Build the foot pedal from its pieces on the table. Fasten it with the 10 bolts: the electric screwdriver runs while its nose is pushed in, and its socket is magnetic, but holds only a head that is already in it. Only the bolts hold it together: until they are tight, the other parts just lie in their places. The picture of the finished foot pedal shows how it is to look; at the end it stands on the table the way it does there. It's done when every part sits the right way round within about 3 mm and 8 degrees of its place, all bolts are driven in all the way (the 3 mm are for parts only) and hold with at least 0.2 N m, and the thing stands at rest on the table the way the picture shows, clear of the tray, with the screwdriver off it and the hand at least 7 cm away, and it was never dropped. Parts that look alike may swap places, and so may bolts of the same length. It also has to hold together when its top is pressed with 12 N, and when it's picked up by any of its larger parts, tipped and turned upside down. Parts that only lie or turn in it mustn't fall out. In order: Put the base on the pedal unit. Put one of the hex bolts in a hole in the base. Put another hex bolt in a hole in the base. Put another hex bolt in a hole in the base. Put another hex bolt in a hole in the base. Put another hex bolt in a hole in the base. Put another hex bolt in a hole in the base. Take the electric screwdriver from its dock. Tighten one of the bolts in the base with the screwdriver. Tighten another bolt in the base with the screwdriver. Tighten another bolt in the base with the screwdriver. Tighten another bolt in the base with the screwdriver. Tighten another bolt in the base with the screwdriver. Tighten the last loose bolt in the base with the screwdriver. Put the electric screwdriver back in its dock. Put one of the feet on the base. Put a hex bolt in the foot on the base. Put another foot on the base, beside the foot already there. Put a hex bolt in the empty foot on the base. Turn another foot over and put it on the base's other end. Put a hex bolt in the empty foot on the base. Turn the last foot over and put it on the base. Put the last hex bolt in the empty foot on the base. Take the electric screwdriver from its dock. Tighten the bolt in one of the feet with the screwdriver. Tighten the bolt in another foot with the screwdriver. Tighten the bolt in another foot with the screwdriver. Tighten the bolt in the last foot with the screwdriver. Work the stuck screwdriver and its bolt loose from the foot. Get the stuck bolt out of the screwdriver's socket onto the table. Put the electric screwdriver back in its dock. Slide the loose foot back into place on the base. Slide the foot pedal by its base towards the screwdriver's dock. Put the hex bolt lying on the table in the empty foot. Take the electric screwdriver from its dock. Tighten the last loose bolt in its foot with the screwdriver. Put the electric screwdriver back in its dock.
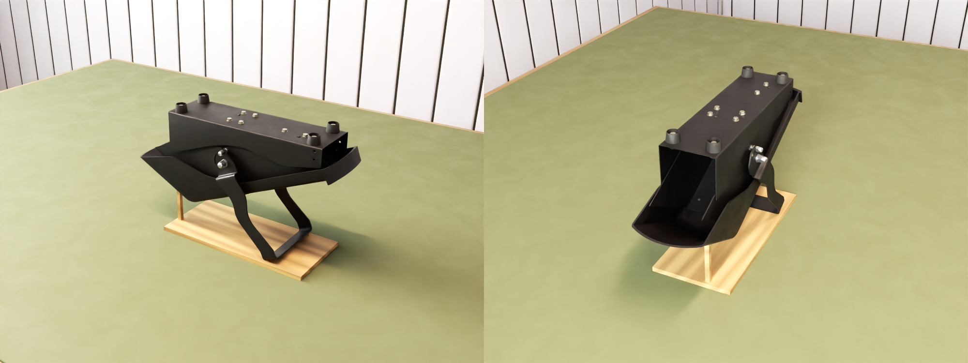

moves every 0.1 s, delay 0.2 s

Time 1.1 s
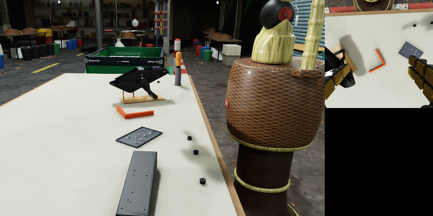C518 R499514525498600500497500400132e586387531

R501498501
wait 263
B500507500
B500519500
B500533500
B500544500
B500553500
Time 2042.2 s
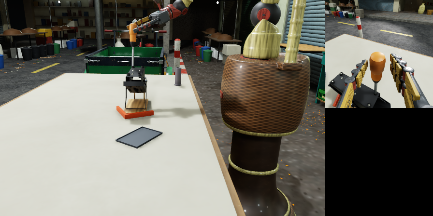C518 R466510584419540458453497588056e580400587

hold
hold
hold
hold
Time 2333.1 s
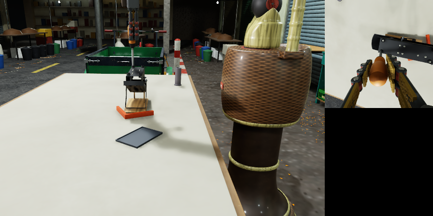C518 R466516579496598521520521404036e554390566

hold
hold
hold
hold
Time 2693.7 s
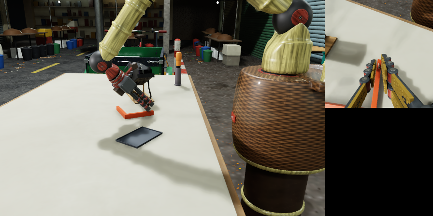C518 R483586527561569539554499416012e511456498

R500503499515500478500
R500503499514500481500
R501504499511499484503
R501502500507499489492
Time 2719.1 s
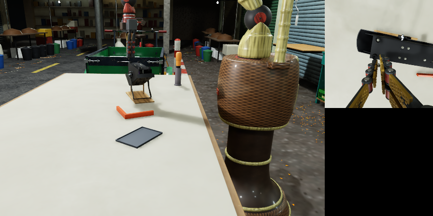C518 R456544618498600494553495415005e544415606

hold
hold
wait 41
R503500504
R504501507
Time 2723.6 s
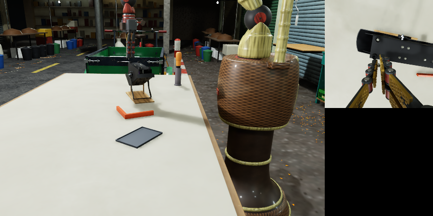C518 R456545618499600494553495415005e544416606

R505503510
R505504510
R504505508
R502505504
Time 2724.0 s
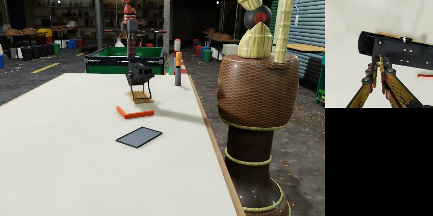C518 R457546620499600493553495415005e544416607

R501503501
hold
hold
hold
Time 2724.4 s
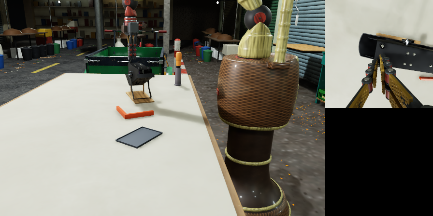C518 R457548622499600493553495415005e543417608

hold
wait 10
R501499500
R501500500
hold
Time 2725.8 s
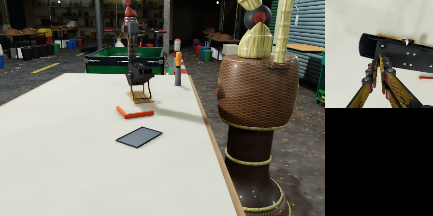C518 R457548622499600494553495415005e543417608

R501500500
hold
R501499501
R501498500
hold
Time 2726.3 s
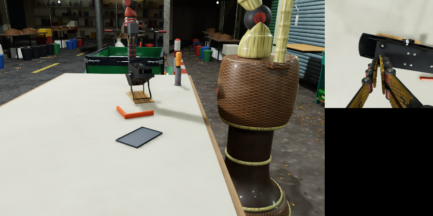C518 R457549622499600494553495415005e543417608

R501498500
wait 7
R502499501
R503499501
R502500502
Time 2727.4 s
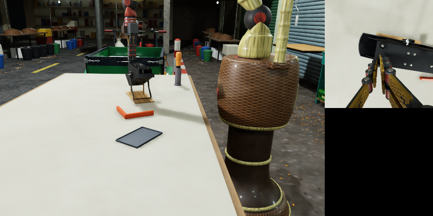C518 R457549622499600494553495415005e543417608

hold
R500500501
R499500500
hold
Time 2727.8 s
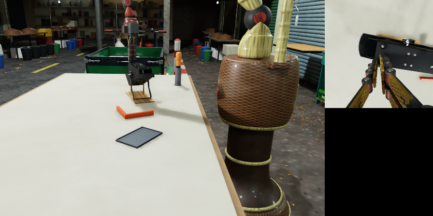C518 R458549622498600493553495415005e543417608

R500498499
R502497498
R503498498
R504499500
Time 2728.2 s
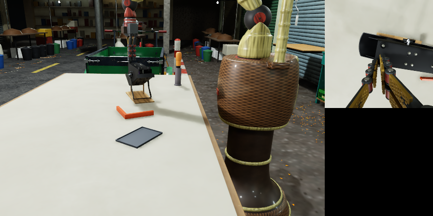C518 R457549622499600493553495415005e542417608

R503500501
R502500502
hold
hold
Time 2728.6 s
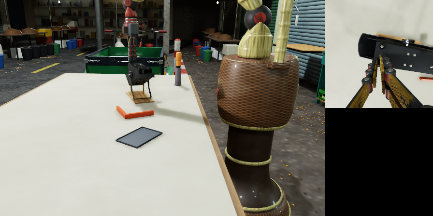C518 R458549621498600493553495415005e543417608

R500499501
R499499500
hold
hold
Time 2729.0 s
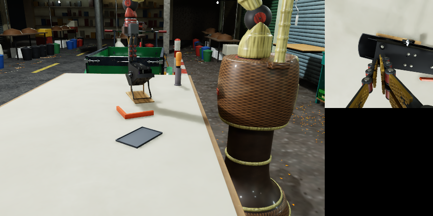C518 R458550622499600493553495415005e543417608

hold
R502500501
hold
hold
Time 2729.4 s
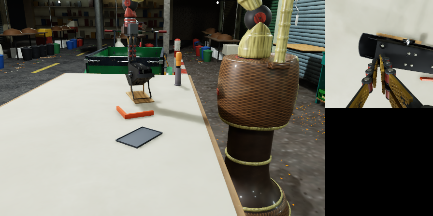C518 R457550622499600494553495415005e542417608

hold
hold
hold
hold
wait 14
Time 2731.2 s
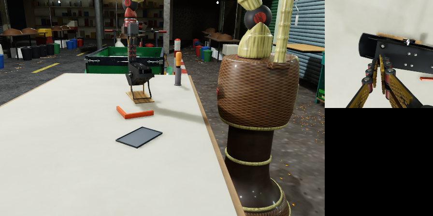C518 R457550622498600493553495415005e543417608

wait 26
R502499500
hold
R503498500
hold
R502498500500500500514
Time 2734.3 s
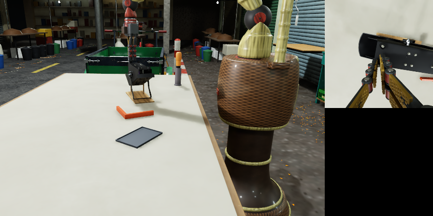C518 R457550622498600494553495415005e543417608

R501498500500500500505
hold
hold
hold
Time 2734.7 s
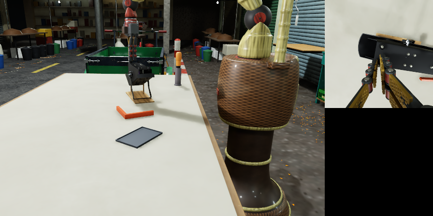C518 R458550622499600494553495415005e543417608

hold
hold
R501496500
R501494500
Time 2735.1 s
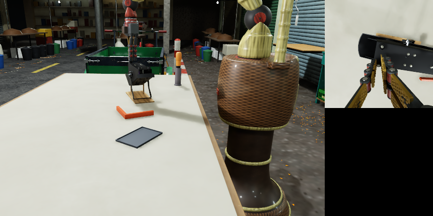C518 R458549622499600494553495415011e543417608

R499491499501500500500
R497490497501500500513
R493490493502500500500
R492491490502500500500
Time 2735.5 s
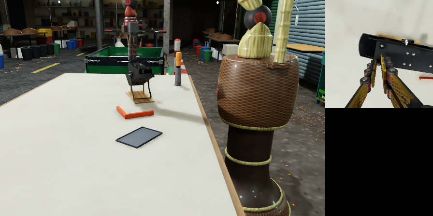C518 R457547621499600494553496415011e543416608

R492494489503500500500
R493495491
R496496495
hold
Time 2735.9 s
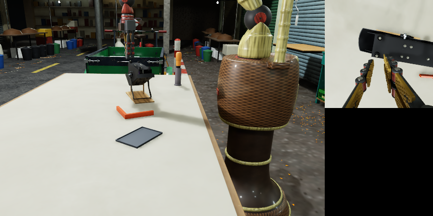C518 R454545618499600498553499415024e542416605

R501498500500500500500
hold
hold
hold
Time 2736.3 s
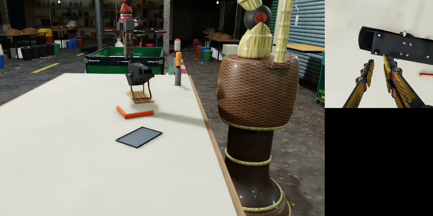C518 R453544617499600498553499415024e542417604

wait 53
R501498501
R502494502
R504489503
R510483508500501500500
R518480514500502500538
R528480524500503500500
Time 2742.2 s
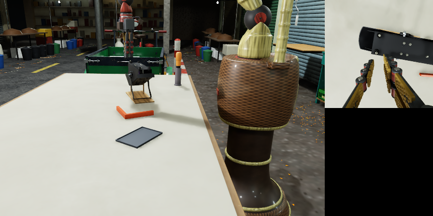C518 R453543617499600498553499415024e543416604

R538482531500503500500
R544485536500504500500
R547487538500504500500
R548491540500505499500
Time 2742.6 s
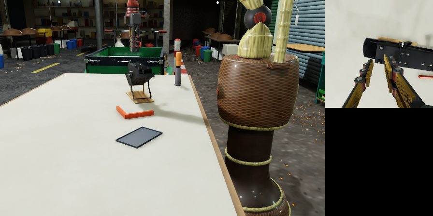C518 R463536625498600498550499413032e552409607

R549495541500505499500
R550498540500505499500
R550499539501504499500
R550499538501504499500
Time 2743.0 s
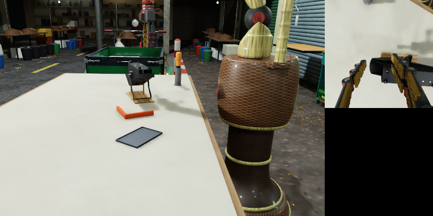C518 R482532640498600497544499410062e565402612

R550499538501504499500
R549498538501505499500
R546497539501504499500
R541499536501504499500
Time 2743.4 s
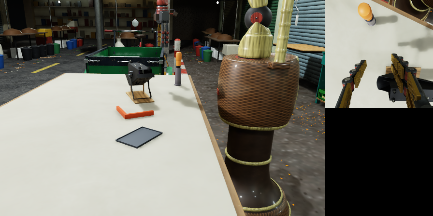C518 R502532656498600497539499408062e576397616

R537503531500503499500
R527505521501503499500
R518505513
R508503505
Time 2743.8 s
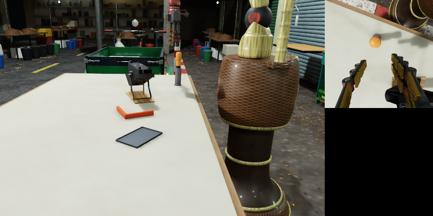C518 R519533670497600497534498406062e584396620

hold
hold
R501498499500500500500
hold
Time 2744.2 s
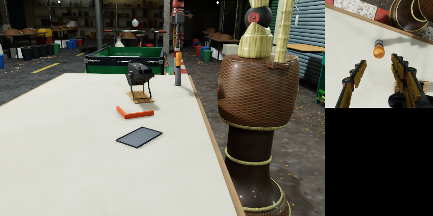C518 R523535674498600498533499406062e585396621

hold
hold
hold
hold
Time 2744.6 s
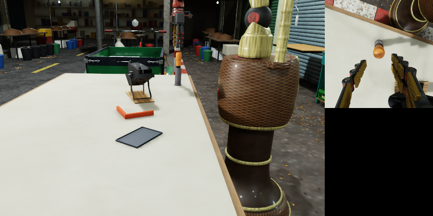C518 R523535674498600498533499406062e585396621

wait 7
R502501499
R506506501
R509511502
R509510502
R507510501500500500488
